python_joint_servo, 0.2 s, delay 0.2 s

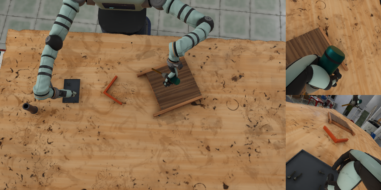R joints 93 44 -36 30 142 -126 -29, 678 -255 36, -21 3 -98, 10 99 1, 5, tips 15 27 90, 15 52 91, 6 36 62. L joints 88 82 -36 103 -129 101 -43, 653 279 221, 71 -57 -41, 3 -56 83, 0, tips 13 -42 100, 21 -39 102, 4 -32 96. Torso joints 82. Base. Camera 1035 175 1466, -25 -1 -97, -5 100 1
right.servo_j([1.630, 0.769, -0.629, 0.531, 2.478, -2.197, -0.500])
right.gripper.move(0.005)
right.move_thumb(0.015, 0.027, 0.090)
right.move_index(0.015, 0.052, 0.091)
right.move_middle(0.006, 0.036, 0.062)
left.servo_j([1.535, 1.429, -0.630, 1.794, -2.247, 1.764, -0.758])
left.gripper.move(0.000)
left.move_thumb(0.013, -0.042, 0.100)
left.move_index(0.021, -0.039, 0.102)
left.move_middle(0.004, -0.032, 0.096)
torso.move(0.082)
base.move(0.000, 0.000, 0.000)

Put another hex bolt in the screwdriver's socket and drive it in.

right.servo_j([1.628, 0.773, -0.628, 0.540, 2.480, -2.196, -0.495])
right.move_middle(0.006, 0.036, 0.063)
left.servo_j([1.728, 1.265, -0.659, 1.917, -2.341, 2.031, -0.393])
left.move_thumb(0.016, -0.050, 0.097)
left.move_index(0.016, -0.028, 0.097)
left.move_middle(0.004, -0.030, 0.095)
